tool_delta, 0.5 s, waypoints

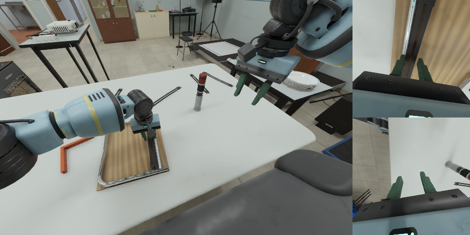R 212 215 289, 0 100 -1, -65 0 76, 46. L -124 465 310, 0 100 1, -97 0 -26, 33. Base. Head -21 47. Camera 502, 0 73 68, 100 0 0

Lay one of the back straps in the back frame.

R500500500 L499500469500500500506
